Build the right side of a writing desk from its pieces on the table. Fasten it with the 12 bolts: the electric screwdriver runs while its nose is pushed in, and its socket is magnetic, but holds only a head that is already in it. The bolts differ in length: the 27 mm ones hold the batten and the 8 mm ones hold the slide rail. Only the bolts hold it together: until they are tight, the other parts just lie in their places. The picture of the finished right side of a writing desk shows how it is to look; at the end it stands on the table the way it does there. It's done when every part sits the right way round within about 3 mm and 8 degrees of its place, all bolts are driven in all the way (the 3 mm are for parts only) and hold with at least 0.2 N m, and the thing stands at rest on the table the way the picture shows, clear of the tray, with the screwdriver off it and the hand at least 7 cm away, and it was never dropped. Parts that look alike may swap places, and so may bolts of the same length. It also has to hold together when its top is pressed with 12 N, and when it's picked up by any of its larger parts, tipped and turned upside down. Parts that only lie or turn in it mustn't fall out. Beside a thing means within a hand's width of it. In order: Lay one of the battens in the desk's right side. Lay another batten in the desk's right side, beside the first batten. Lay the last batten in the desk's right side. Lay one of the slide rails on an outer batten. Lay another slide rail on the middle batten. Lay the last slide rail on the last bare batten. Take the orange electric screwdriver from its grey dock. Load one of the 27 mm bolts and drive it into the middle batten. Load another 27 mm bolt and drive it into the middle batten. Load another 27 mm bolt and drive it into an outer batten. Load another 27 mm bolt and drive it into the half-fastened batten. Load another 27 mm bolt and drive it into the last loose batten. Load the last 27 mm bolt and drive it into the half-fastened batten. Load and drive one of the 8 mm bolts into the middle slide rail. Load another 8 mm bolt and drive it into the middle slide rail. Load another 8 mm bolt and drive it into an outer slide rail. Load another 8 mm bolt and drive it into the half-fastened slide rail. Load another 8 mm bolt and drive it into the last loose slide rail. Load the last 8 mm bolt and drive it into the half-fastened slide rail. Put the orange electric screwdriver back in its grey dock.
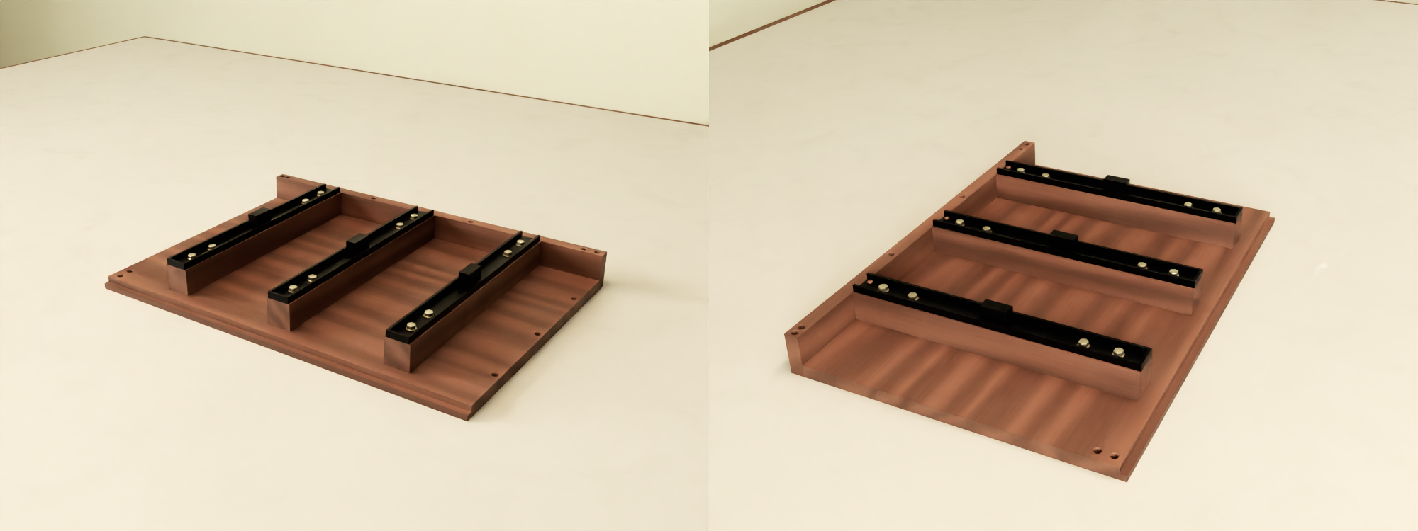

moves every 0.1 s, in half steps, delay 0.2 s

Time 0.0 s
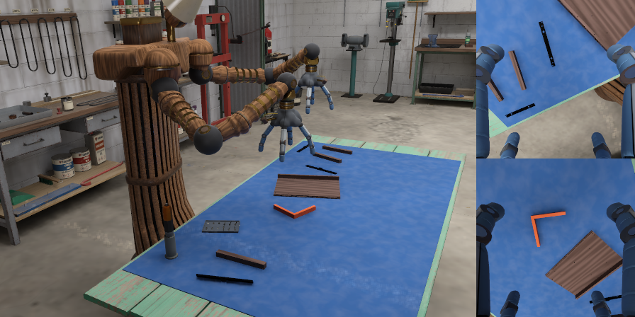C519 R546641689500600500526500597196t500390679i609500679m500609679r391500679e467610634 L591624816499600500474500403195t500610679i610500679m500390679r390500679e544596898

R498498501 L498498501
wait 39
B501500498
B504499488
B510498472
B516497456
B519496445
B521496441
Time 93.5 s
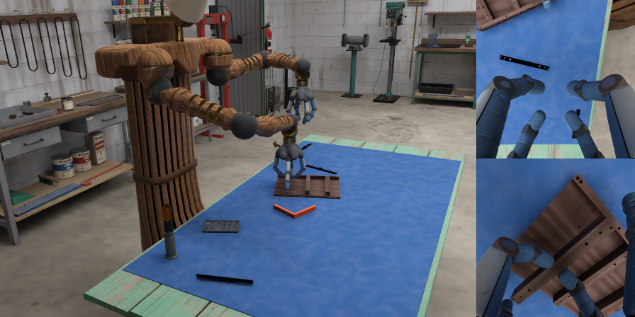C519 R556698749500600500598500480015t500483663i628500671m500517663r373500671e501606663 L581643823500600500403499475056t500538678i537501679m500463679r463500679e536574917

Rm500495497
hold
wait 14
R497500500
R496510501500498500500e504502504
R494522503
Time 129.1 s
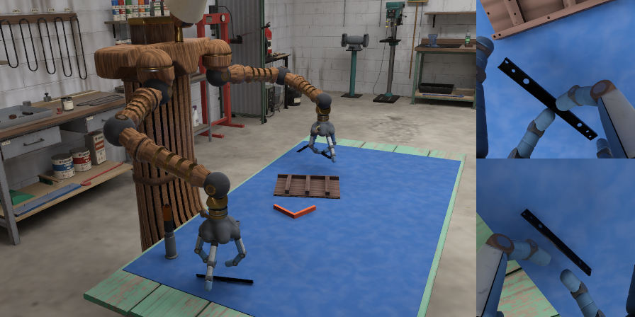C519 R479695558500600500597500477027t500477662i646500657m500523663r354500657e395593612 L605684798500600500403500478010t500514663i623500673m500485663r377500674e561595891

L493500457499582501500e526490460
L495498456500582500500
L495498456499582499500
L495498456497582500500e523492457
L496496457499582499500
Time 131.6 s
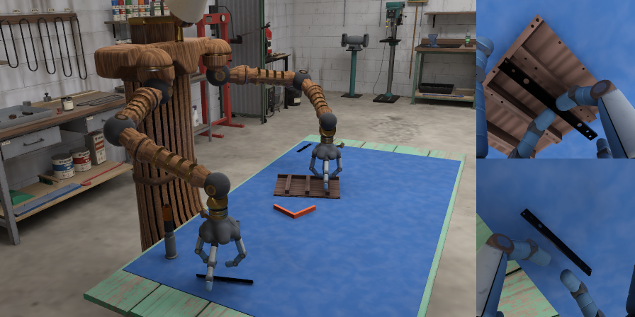C519 R479695558500600500597500477027t500477662i646500657m500523663r354500657e394593612 L599697742499600499599501483010t500514663i623500673m500485663r377500674e581594841

hold
L500500503499502501500
hold
L498498504500500500500
hold
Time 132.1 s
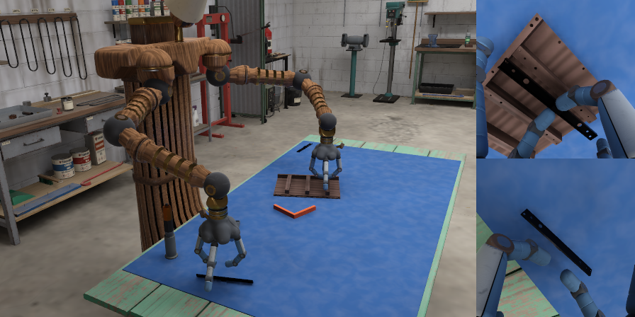C519 R479695558500600500597500477027t500477662i646500657m500523663r354500657e394593612 L599697742499600499598501483010t500514663i623500673m500485663r377500674e581594841

hold
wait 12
L503502500
L510508499
L514514501501502499500
L513518502
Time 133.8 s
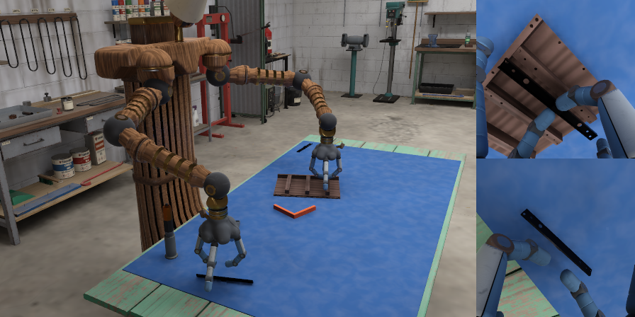C519 R479695558500600500597500477027t500477662i646500657m500523663r354500657e394593612 L599697742499600499598501483010t500514663i623500673m500485663r377500674e581594841

L510518502
L506516503
L503510503
L500506503
hold
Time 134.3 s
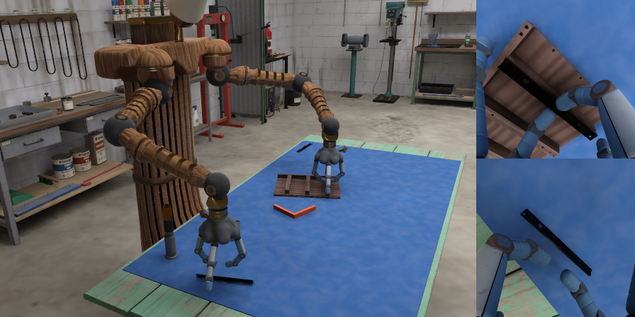C519 R479695558500600500597500477027t500477662i646500657m500523663r354500657e394593612 L602702742499600500598501482010t500514663i623500673m500485663r377500674e581597839

hold
L500502503
hold
hold
L497502503
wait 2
Lm500504498
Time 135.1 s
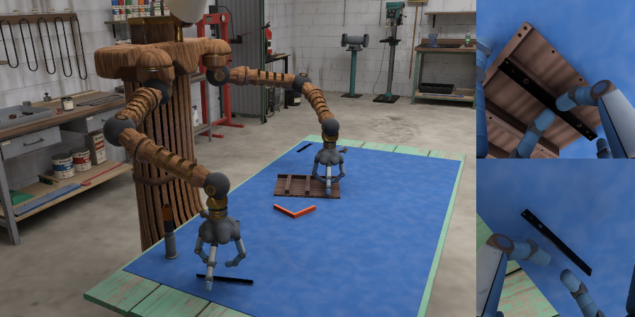C519 R479695558500600500597500477027t500477662i646500657m500523663r354500657e394593612 L602703742499600499598500482010t500514663i623500673m500485663r377500674e581597839

hold
L497502503
L497504503
hold
hold
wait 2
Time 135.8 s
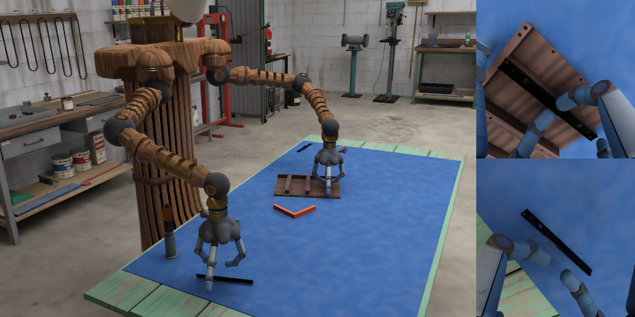C519 R479695558500600500597500477027t500477662i646500657m500523663r354500657e394593612 L602703742500600499598500482010t500514663i623500673m500485663r377500674e581598839

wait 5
L497504503t500497498
Lt500499499m500501499
Lt500501500m500499500
Lt500501500
Lt500502500m500497501
Lt500504500i502500499m500497500r498500499
Lt500507500i507500496m500493500r493500496
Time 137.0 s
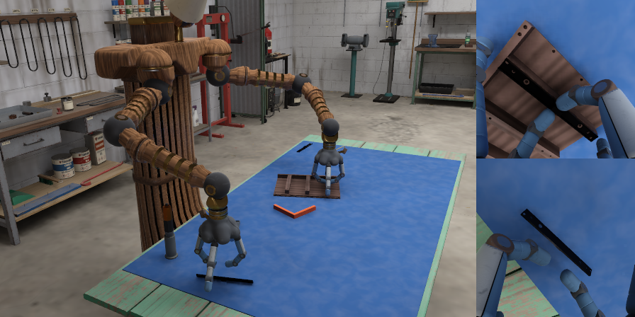C519 R479695558500600500597500477027t500477662i646500657m500523663r354500657e394593612 L602704742499600499598501482012t500515663i623500673m500484662r377500674e581598839

Lt500507500i514500492r486500491
Li517500489r485500490
Li514500490r487500491
Li509500493r490500493
Lr494500495
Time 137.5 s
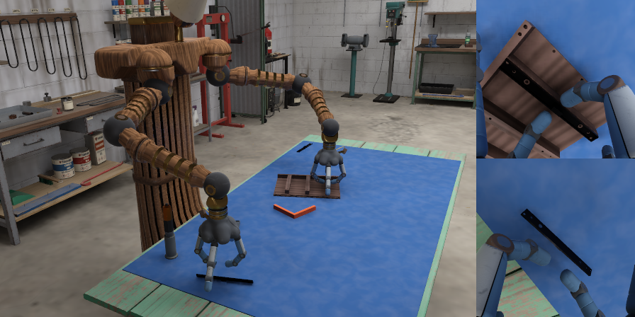C519 R479695558500600500597500477027t500477662i646500657m500523663r354500657e394593612 L602704742499600499598501482027t500523663i636500666m500477662r365500666e581598839

Li502500498r497500497
Li502500498r498500498
Li503500497r497500497
L500490503
L500482503i504500496r495500496
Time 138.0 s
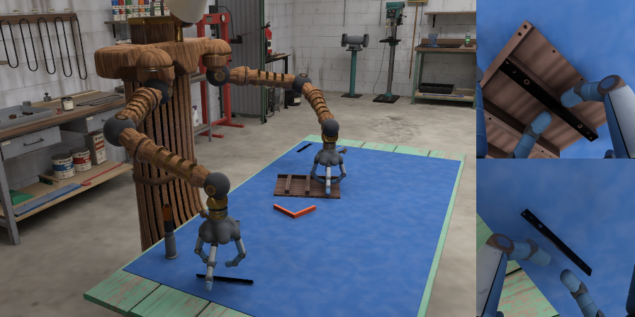C519 R479695558500600500597500477027t500477662i646500657m500523663r354500657e394593612 L602704742499600499598501482028t500524663i643500660m500477663r358500661e581598839

L503474503
L507470502i504500496r496500496e504482493
L518464499r499500499
L527462497i503500497
L527468497
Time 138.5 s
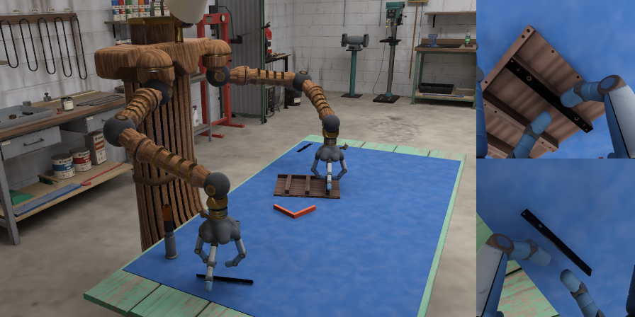C519 R479695558500600500597500477027t500477662i646500657m500523663r354500657e394593612 L603698742500600499598500482028t500524663i643500660m500477663r354500657e581595839

L518478499
L510488502
Li503500497
L499498501
hold
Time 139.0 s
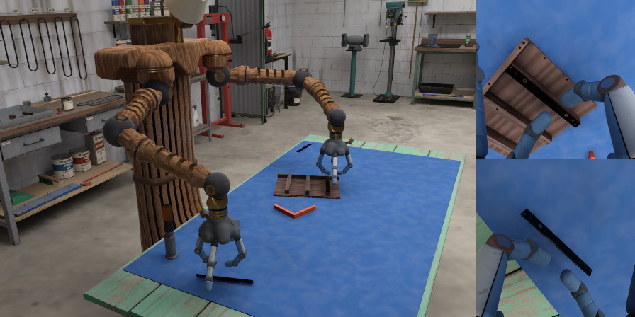C519 R479695558500600500597500477027t500477662i646500657m500523663r354500657e394593612 L609691741499600499598501482028t500524663i642500661m500477663r354500657e582591838

Li503500497
hold
Li503500497
Li503500497
Li503500497
Li507500494
hold
Li508500493
Li503500497
hold
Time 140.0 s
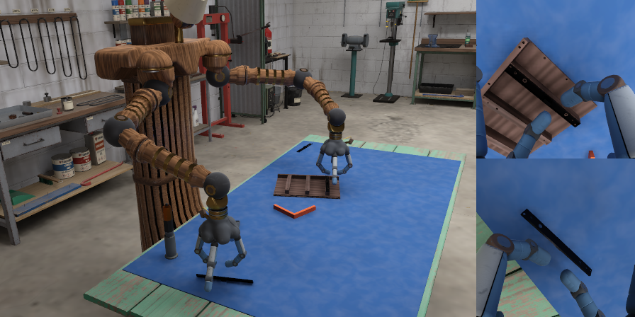C519 R479695558500600500597500477027t500477662i646500657m500523663r354500657e394593612 L609691741499600499598501482028t500524663i645500659m500477663r354500657e582591838

hold
hold
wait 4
L498486504
L498472507500498500500
L495464530500486500500e498476521
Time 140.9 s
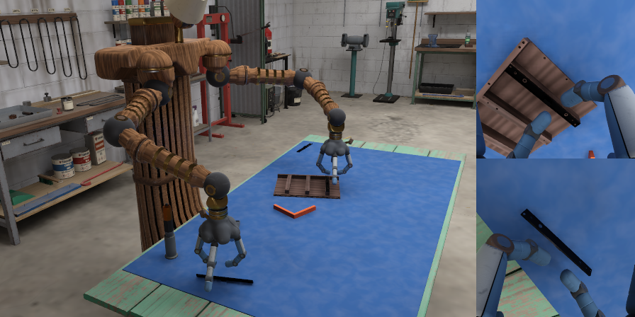C519 R479695558500600500597500477027t500477662i646500657m500523663r354500657e394593612 L609691741499600499598501482028t500524663i646500657m500477663r354500657e582591838

L491464561500472500500
L493478589500460500500
L491496604501454501500e483494584
L489496606501450501500
L484494603501450501500
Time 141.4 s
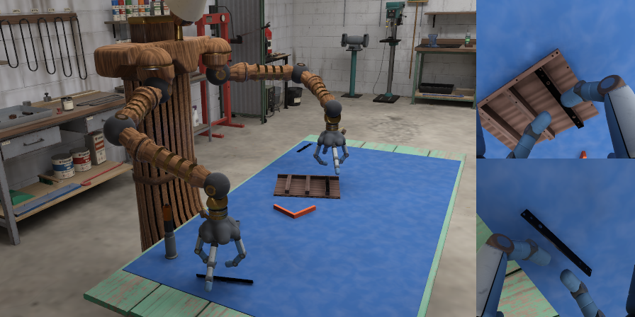C519 R479695558500600500597500477027t500477662i646500657m500523663r354500657e395592612 L607684752500600499600500502028t500524663i646500657m500477663r354500657e580586850

L485496604500452500500e467492585
L485502607500452500500
L485502607500450503500e459496582
L485502604500450503500
L488498604501452501500
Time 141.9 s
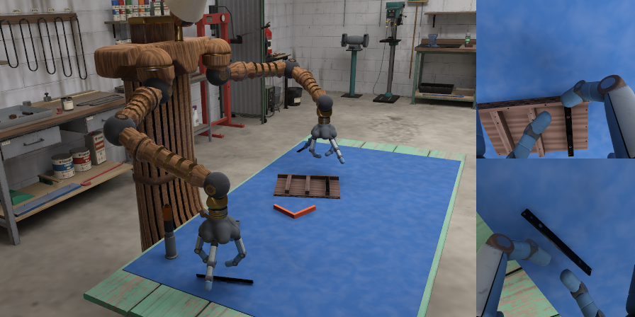C519 R479695558500600500597500477027t500477662i646500657m500523663r354500657e394592612 L603684784501600499585500552028t500524663i646500657m500477663r354500657e571583877

L489496606501452501500e449492572
L489496606501452501500
L488494604501452501500
L486494603500450500500e438490563
L484496603500450500500
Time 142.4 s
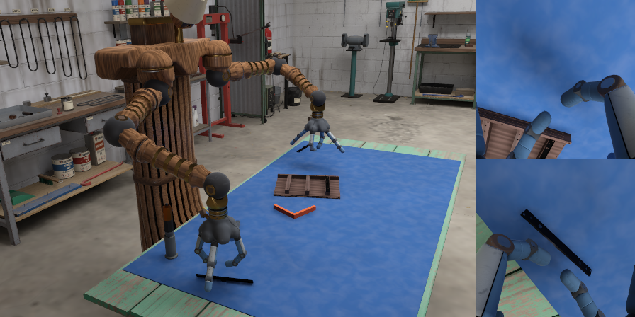C519 R479695558500600500597500477027t500477662i646500657m500523663r354500657e394593612 L600683810500600499556500583028t500524663i646500657m500477663r354500657e555582900

L486498606501452501500
L489500606501452501500
L489502606501452501500e435494547
L488500607500452500500
L488498607500450500500
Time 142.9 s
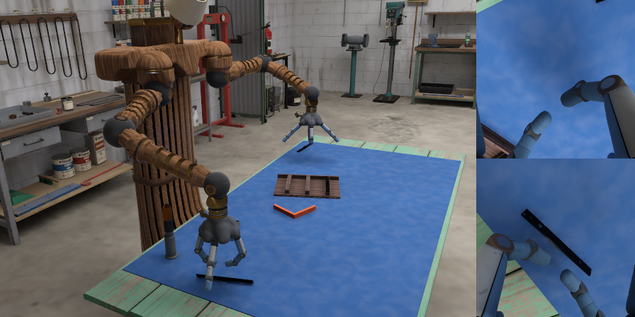C519 R479695558500600500597500477027t500477662i646500657m500523663r354500657e394594612 L596683842500600500505500600028t500524663i646500657m500477663r354500657e535580918

L489498606501450501500e436494534
L488496604501452501500
L486498603501452499500
L485500599501454499500e445488521
L487496592500458500500e470440509
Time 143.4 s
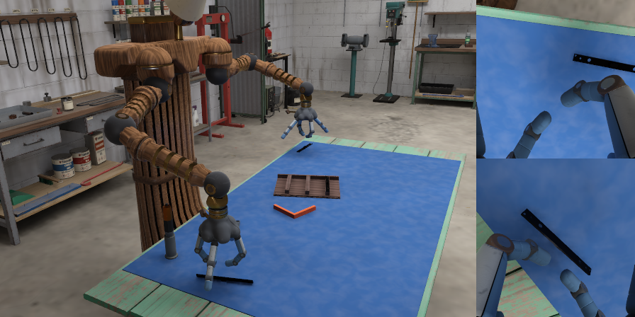C519 R479694558500600500597500477027t500477662i646500657m500523663r354500657e395592612 L594682869499600499463500593028t500524663i646500657m500477663r354500657e515578929

L488498590500458500500e490406495
L491502596501456499500e498406489
L490520586500460500500e497450491
L492536565500470500500
L494550541500482500500e506524503
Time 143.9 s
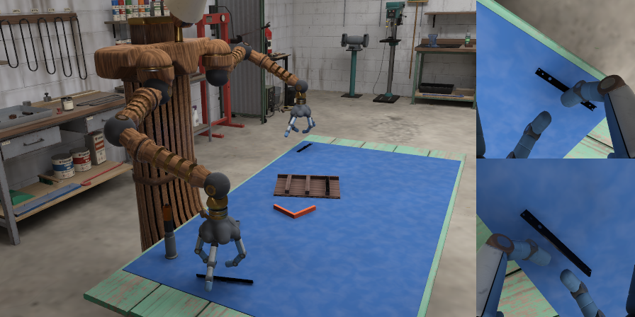C519 R479695558500600500597500477027t500477662i646500657m500523663r354500657e395593612 L591683895500600500427500568028t500524663i646500657m500477663r354500657e506563931

L497544517
L498526504
L499510499503500500500
hold
L497498500
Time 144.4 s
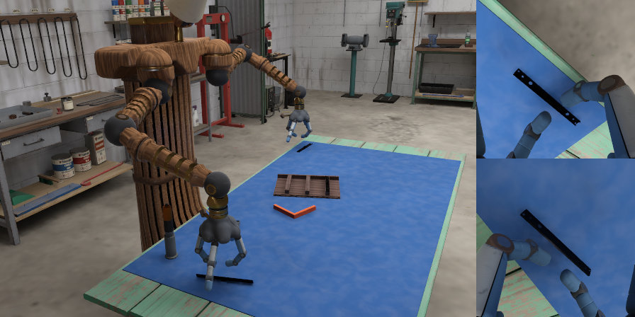C519 R479695558500600500597500477027t500477662i646500657m500523663r354500657e395593612 L590694905500600499417500556028t500524663i646500657m500477663r354500657e506566932

hold
hold
hold
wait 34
L501502499
L510512499
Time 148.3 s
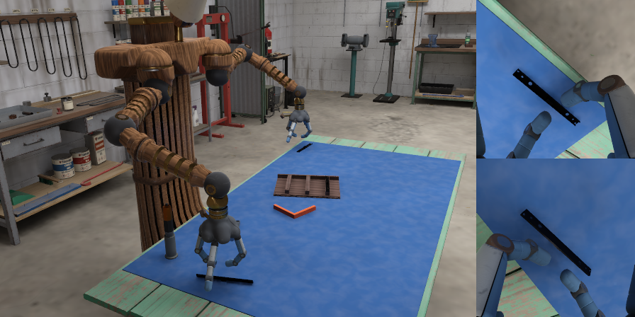C519 R479695558500600500597500477027t500477662i646500657m500523663r354500657e395593612 L590694905500600500417500556028t500524663i646500657m500477663r354500657e507566932

L523528498
L537548496
L541558494499502499500e546550485
L527554497
L510542499
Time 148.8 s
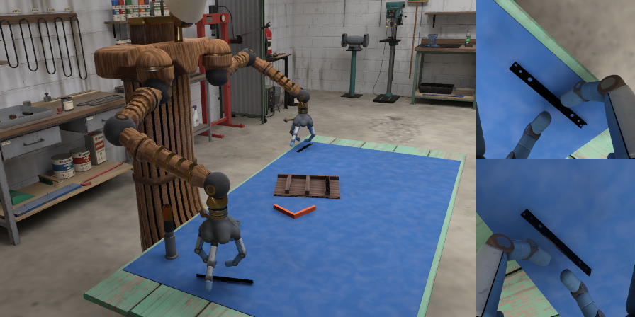C519 R479695558500600500597500477027t500477662i646500657m500523663r354500657e395593612 L596702904499600500417500556028t500524663i646500657m500477663r354500657e512572930

L500526500
L499514499
L499504499
hold
hold
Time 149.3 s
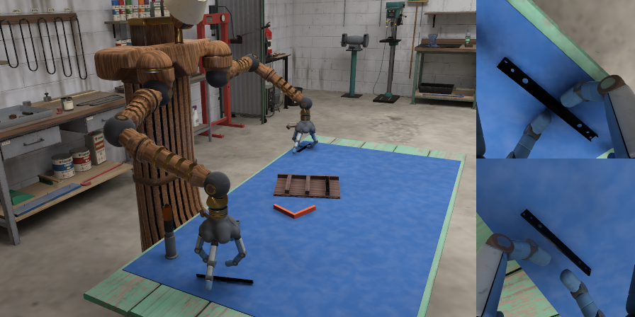C519 R479694558500600500597500477027t500477662i646500657m500523663r354500657e394594612 L599711904500600500418500557028t500524663i646500657m500477663r354500657e517580929

Lt500496500m500504500
Lm500505500
Lt500495500
Lt500495500m500505500
Lt500495500m500505500
Lt500495500m500505500
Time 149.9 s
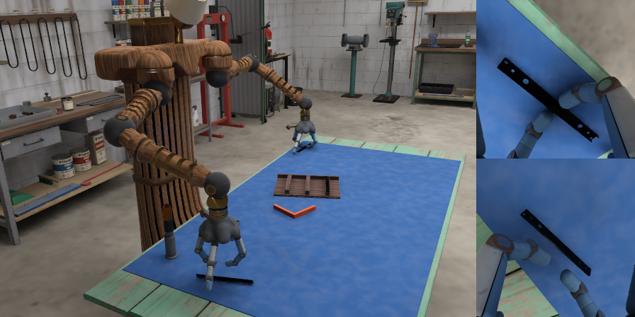C519 R479695558500600500597500477027t500477662i646500657m500523663r354500657e395594612 L599711904500600500418500557021t500520663i646500657m500480663r354500657e517580929

Lt500495500m500505500
Lt500499499i499500501m500502498r501500501
Lt500498497i494500505m500505495r505500504
Li493500506r507500506
Lt500496498i492500506m500505497r508500506
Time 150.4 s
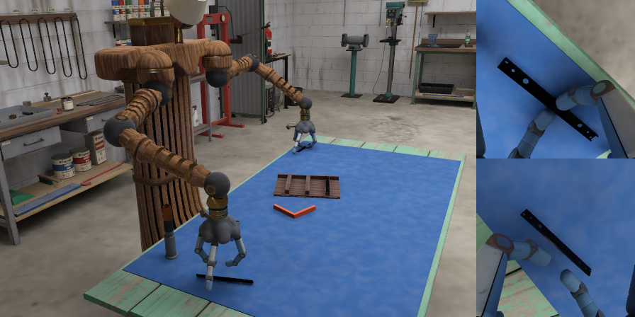C519 R479695558500600500597500477027t500477662i646500657m500523663r354500657e395594612 L599711904500600500418500557011t500515664i646500657m500484664r354500658e517580929

Li492500506r508500506
Li492500506r508500506
Lt500497498i492500505r508500505
Li492500505r508500505
Li492500505r508500505
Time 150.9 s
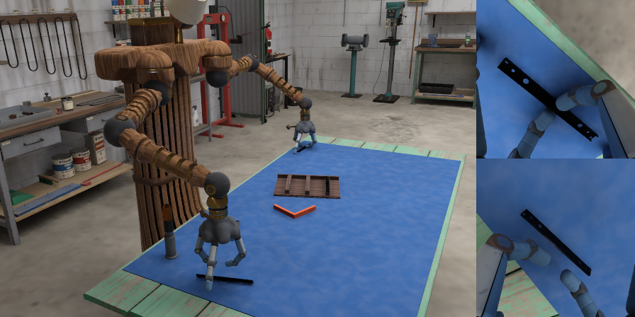C519 R479695558500600500597500477027t500477662i646500657m500523663r354500657e395594612 L599711904500600500418500557010t500515663i636500665m500485663r363500665e517580929

Li492500505r508500505
Lr508500505
Li492500505
Li492500505r508500505
L499500501r508500505
L499496501
L499490501i492500505r508500505
L500478500i493500504r507500504
L500470500i494500504r507500504
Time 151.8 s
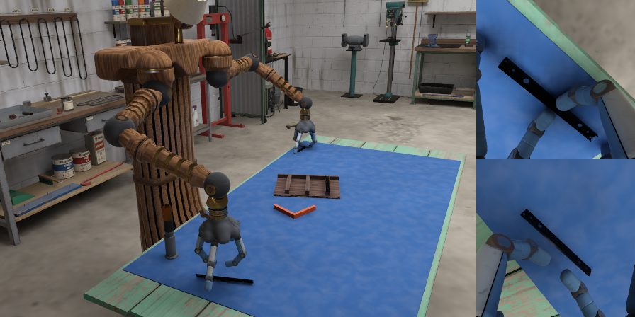C519 R479695558500600500597500477027t500477662i646500657m500523663r354500657e395594612 L599710904500600500418500557010t500515663i632500668m500485663r368500668e517580929

L500472500e504478499
L500480500
hold
L497500500i499500500
hold
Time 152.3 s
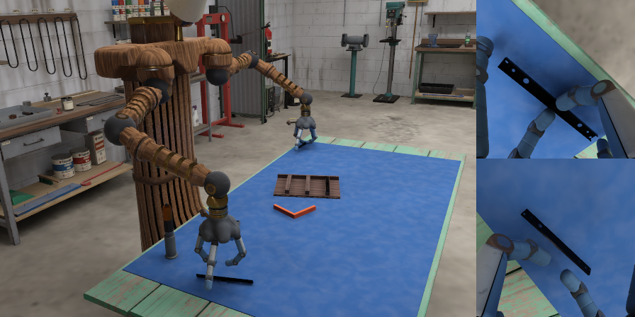C519 R479694558500600500597500477027t500477662i646500657m500523663r354500657e395592612 L600704904500600500418500557010t500515663i623500674m500485663r377500673e516575929

hold
hold
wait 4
Lm500505497
hold
hold
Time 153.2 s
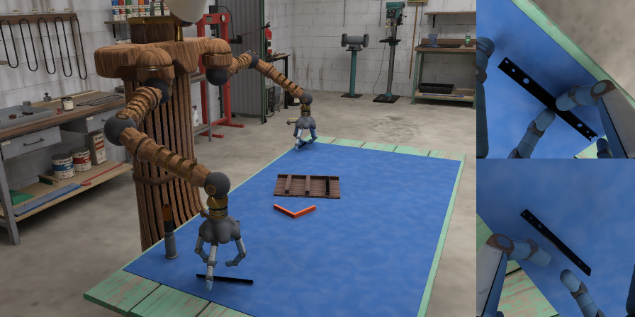C519 R479695558500600500597500477027t500477662i646500657m500523663r354500657e395593612 L599704904500600500418500557010t500515663i622500674m500485663r378500674e516575929

hold
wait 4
L499488501
L497472500
L496448493
L498426483500498500500e494450497
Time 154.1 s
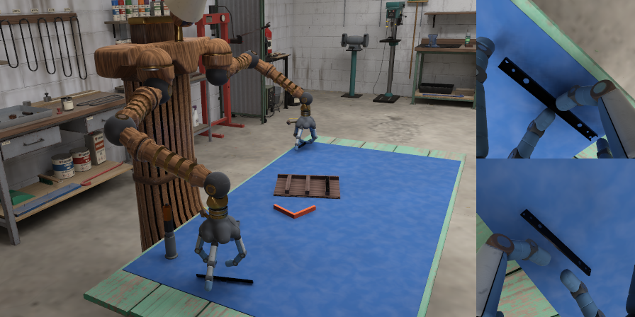C519 R479695558500600500597500477027t500477662i646500657m500523663r354500657e395593612 L599703904500600500418500557010t500515663i622500674m500485663r378500674e516575929

L494424459500496500500
L493434428499494501500
L491456408500494503500e529462481
L488482396501494501500
L487498395500492500500e545488475
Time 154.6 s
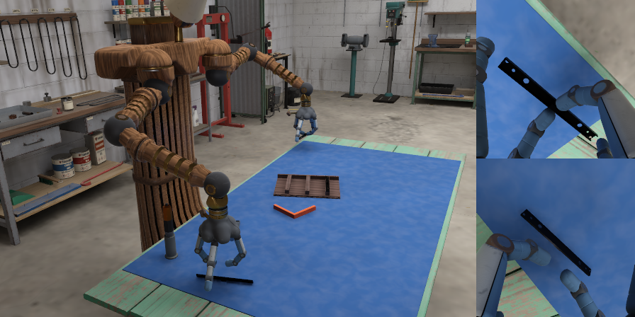C519 R479695558500600500597500477027t500477662i646500657m500523663r354500657e395593612 L599686894501600500416501554010t500515663i622500674m500485663r378500674e514563928

L485502396497492500500
L485500396499492501500e551500472
L485500396499492501500t500496497
L487502398499492501500e558506465
L487502398499492501500
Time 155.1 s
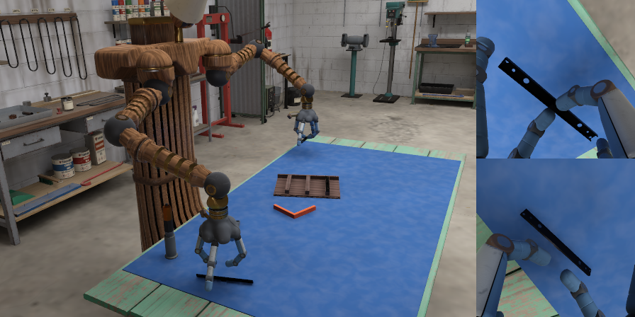C519 R479695558500600500597500477027t500477662i646500657m500523663r354500657e395593612 L596684868500600500412500548010t500515663i622500674m500485663r378500674e526559921

L487498398500494500500e560508458
L483496396497494500500
L483496396497492500500e560510450
L487498398499492501500
L487500395499494501500
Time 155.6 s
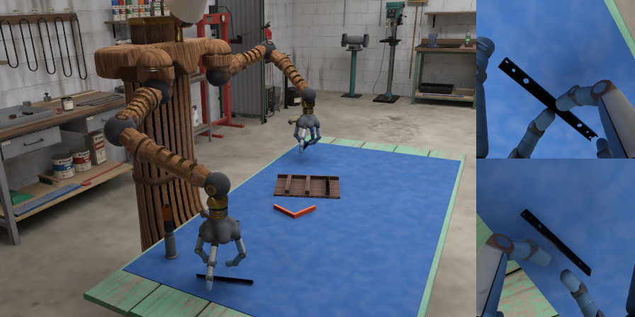C519 R479695558500600500597500477027t500477662i646500657m500523663r354500657e395593612 L592684836499600500409499541010t500514663i622500674m500485663r378500674e542561911

L487500392499492499500t500497498e565518432
L487498392499492499500
L487498392499494501500
L487496392499492501500e560518414
L486494391499492499500
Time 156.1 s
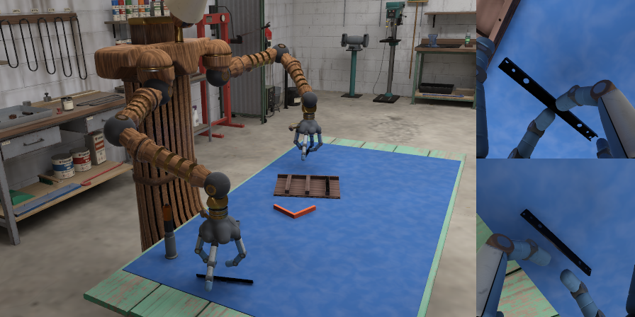C519 R479695558500600500597500477027t500477662i646500657m500523663r354500657e395593612 L589684809500600500406500534010t500514663i622500674m500485663r378500674e559564893

L485494393499494499500
L485494399500492500500e544518410
L487496400499492501500
L487500398497492500500e535520405
L485506399499492499500
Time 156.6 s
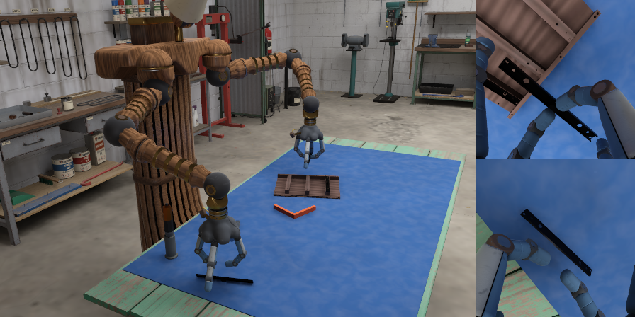C519 R479695558500600500597500477027t500477662i646500657m500523663r354500657e394593612 L585683776499600500403499526010t500514663i622500674m500485663r378500674e574569870

L488508402499494499500
L492528420497496500500e520534416
L495552447
L498556474499498499500
L500548497
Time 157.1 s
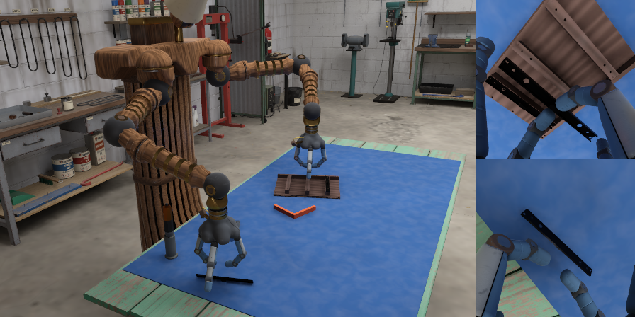C519 R479695558500600500597500477027t500477662i646500657m500523663r354500657e394592612 L581687748498600500402498519010t500514663i622500674m500485663r378500674e581575845

L503524506
L500508506
hold
hold
L500498503
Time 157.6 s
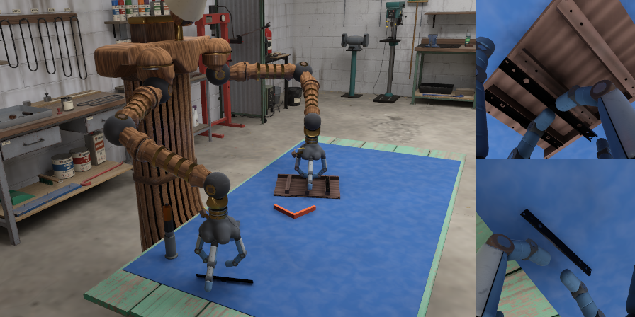C519 R479695558500600500597500477027t500477662i646500657m500523663r354500657e395592612 L582697745499600500402499518010t500514663i622500674m500485663r378500674e582583840

hold
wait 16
L497500503
L493506507
L488512511
L487516509501500499500
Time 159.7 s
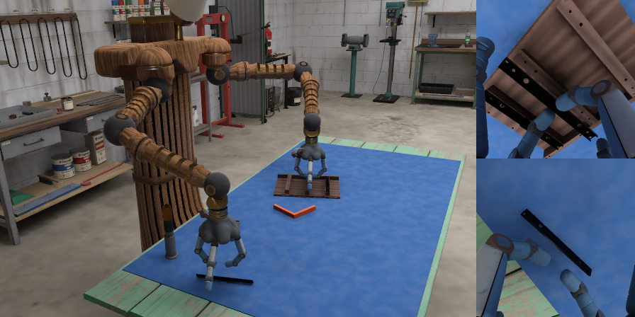C519 R479695558500600500597500477027t500477662i646500657m500523663r354500657e395592612 L581697745499600500402499519010t500514663i622500674m500485663r378500674e582583840

L490518507
L496516504
L501512501
L503508503
hold
